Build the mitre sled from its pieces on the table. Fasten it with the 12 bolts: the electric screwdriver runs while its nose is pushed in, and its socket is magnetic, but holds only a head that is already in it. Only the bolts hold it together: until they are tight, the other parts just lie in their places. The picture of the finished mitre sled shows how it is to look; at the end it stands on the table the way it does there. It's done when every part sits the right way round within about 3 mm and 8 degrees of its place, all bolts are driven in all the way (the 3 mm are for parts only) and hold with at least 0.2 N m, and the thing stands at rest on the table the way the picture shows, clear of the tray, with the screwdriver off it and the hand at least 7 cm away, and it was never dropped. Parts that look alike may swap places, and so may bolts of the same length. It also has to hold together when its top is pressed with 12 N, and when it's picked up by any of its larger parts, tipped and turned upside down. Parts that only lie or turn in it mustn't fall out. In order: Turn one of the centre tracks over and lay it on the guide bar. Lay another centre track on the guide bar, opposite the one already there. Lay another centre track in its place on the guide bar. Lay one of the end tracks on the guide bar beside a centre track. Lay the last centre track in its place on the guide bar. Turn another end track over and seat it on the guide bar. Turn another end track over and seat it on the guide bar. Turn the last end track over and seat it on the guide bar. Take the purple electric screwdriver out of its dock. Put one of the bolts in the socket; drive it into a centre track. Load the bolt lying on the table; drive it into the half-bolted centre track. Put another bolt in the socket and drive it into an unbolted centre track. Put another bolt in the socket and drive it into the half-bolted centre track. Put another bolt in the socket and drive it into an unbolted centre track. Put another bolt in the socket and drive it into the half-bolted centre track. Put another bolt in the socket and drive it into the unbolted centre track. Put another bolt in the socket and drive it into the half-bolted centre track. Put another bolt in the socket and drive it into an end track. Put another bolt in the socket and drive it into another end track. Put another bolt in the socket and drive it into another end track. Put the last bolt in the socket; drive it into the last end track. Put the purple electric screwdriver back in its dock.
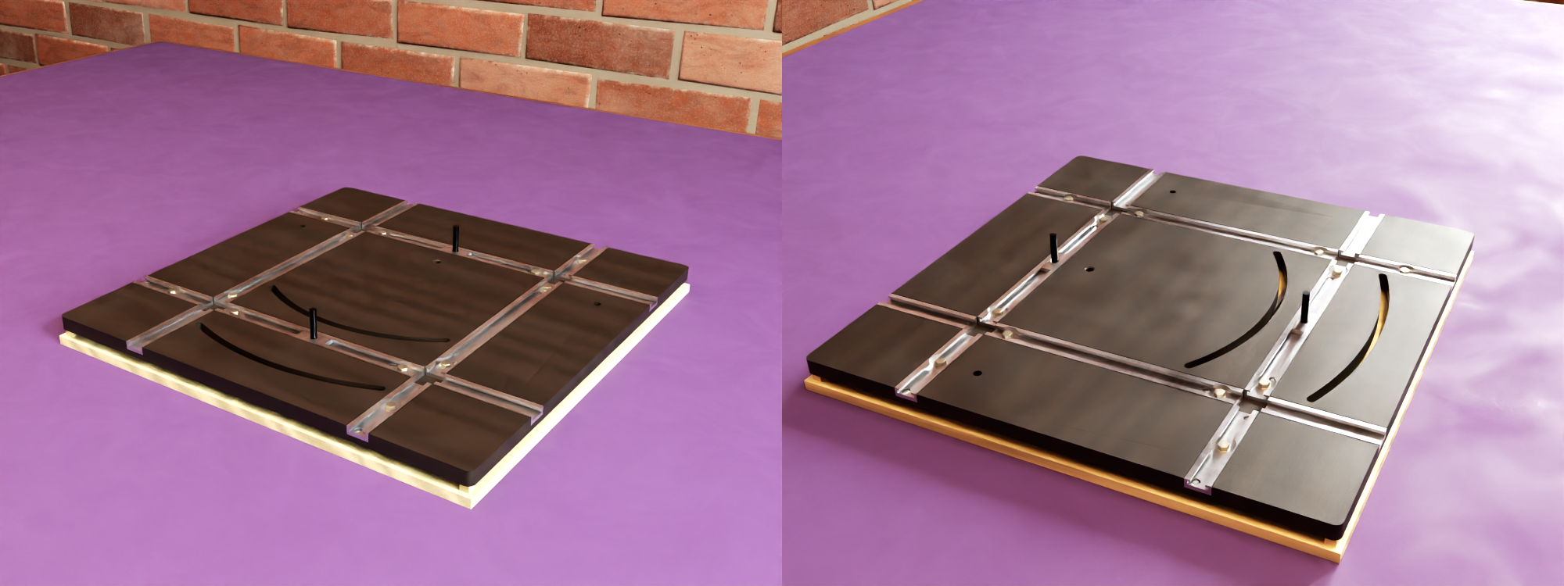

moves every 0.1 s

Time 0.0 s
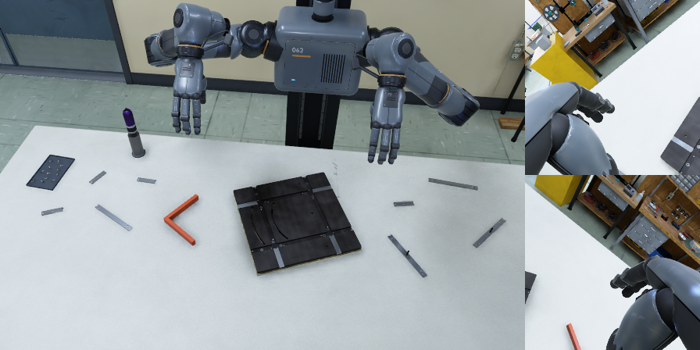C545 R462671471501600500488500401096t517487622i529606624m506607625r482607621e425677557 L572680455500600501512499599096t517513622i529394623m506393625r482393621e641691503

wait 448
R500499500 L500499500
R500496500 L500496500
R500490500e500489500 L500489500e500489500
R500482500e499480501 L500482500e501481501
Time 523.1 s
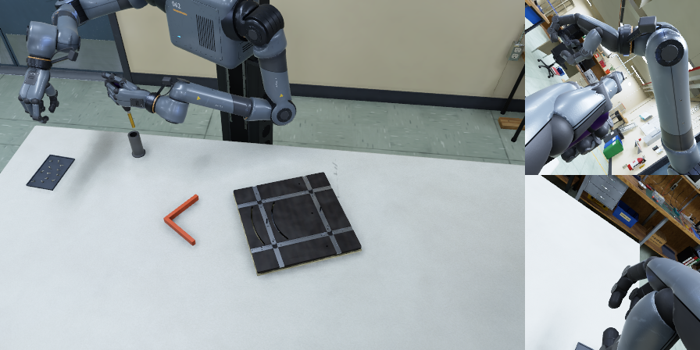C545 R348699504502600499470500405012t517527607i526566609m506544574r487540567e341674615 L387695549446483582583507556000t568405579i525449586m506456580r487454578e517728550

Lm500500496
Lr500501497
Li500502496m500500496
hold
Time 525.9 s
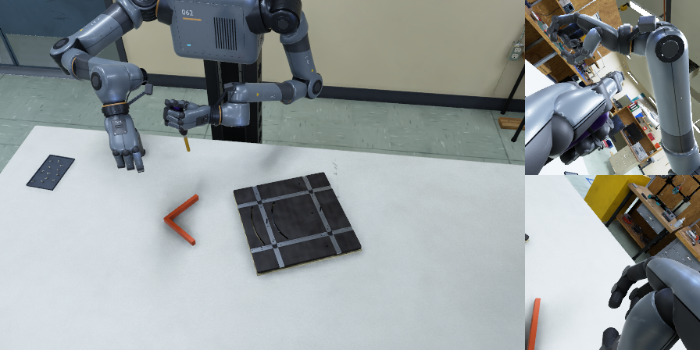C545 R426699453502600500529500404012t517527607i526566609m506544574r487540567e359675546 L433695513409483538537508593000t568405579i525451585m506458578r487457576e542726582

R498500501 L498499501 B500500569
R492500503500501500500 L495499502500501500500 B500500562
R487500503500503500500 L491499503500502500500 B500500553
R482500503500504499500 L488500503500503500500 B500500544
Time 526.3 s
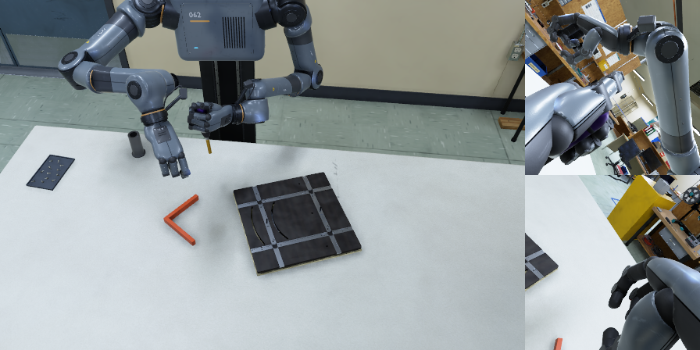C545 R450699448501600501543500410012t517527607i526566609m506544574r487540567e371675527 L447695508404482523522507597000t568405579i525451585m506458578r487457576e544727596

R478500503500504499500 L486500503500504499500 B500500533
R475499504500504500500 L485499503500505499500 B500500521
R472499504500505500500 L483499503500505499500
R471500504500505500500 L482500504499505500500
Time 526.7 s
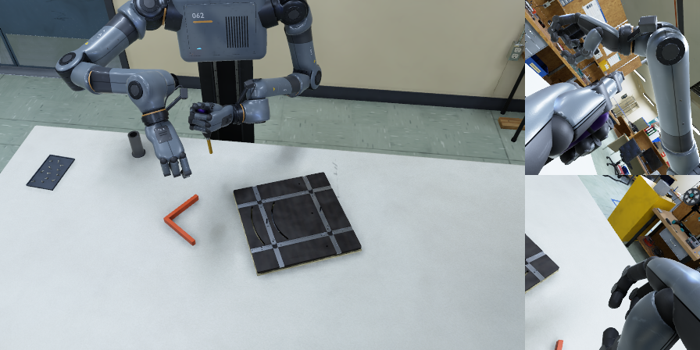C545 R447699449502600500542500409012t517527607i526566609m506544574r487540567e369675526 L446695509405483524523507597000t568405579i525451585m506458578r487457576e543728597

R476500503500504500500 L485500504499504500500m500500496r500500497
R486500503 L492499502500502499500
R495500501500501500500 L497499501
hold
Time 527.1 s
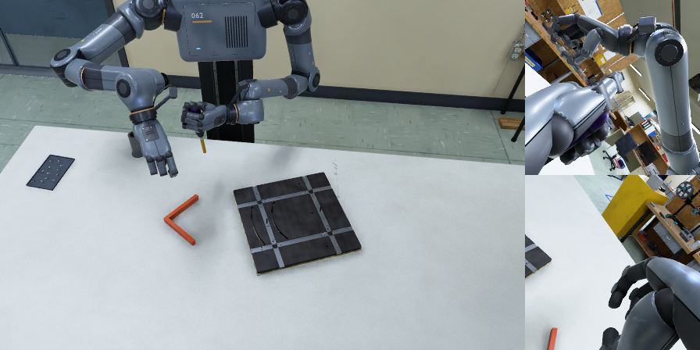C545 R441699450502600500539499408012t517527607i526566609m506544574r487540567e365675530 L442695510405483527527507596000t568405579i525451585m506459578r487457576e542728594

L501500500m500500495
R501499500
hold
L501499500i500501497r500500497
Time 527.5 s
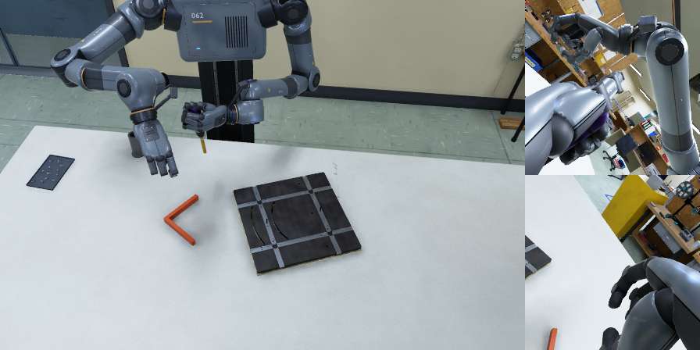C545 R441699449502600500539499408012t517527607i526566609m506544574r487540567e365675530 L442695510405483527526507596000t568405579i525451585m506459577r487457576e542728594

L500499500
hold
hold
Lr500500497
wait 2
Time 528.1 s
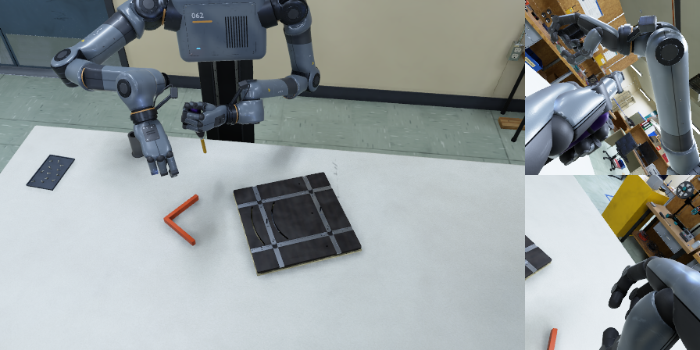C545 R441699449502600500539499408012t517527607i526566609m506544574r487540567e365675530 L442695510405483527526507596000t568405579i525452585m506459577r487458576e542728594

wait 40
R499500501500499500500t500504500i500496500
R496501502500497500500t500505500i500495500
R492503503500494500500 L500500501
R486505505500489500500i500497500
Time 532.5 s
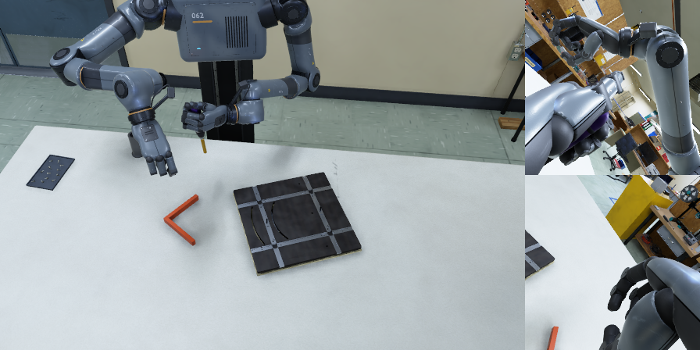C545 R440699450502600500543500410006t517531607i525562609m506544574r487540567e363674531 L442695510405483527526507596000t568405579i525452585m506459577r487458576e542728594

R480508507500483500500i500498500
R474510509500478500500t500501500
R469512510500475500500t500498500
R468513511500473500500t500500499i500497499m500500498r500500498
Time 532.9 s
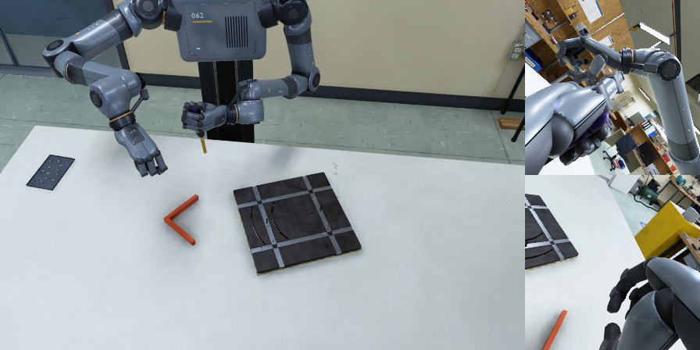C545 R429704454501600501569499428004t518532607i525560609m506544574r487540567e356672540 L442695510405483527526507596000t568405579i525452585m506459577r487458576e542728594

R468514512500472500500t500501499m500500497r500500497
R468515512501472500500
R468516512501472500500t500502501i500502501m500500502r500500502
R467515512500472500500t500501501
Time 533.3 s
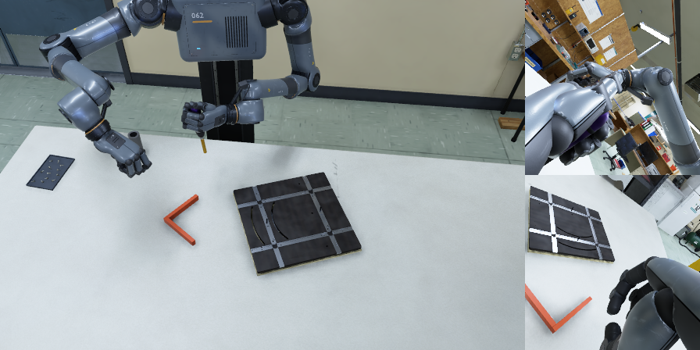C545 R415710459501600501593499463002t518532607i525558608m506544572r487540564e353672545 L442695510405483527526507596000t568405579i525452585m506459577r487458576e542728594

R467515513501472500500
R467514513501471501500
R468514512501471501500
R468514511501472501500
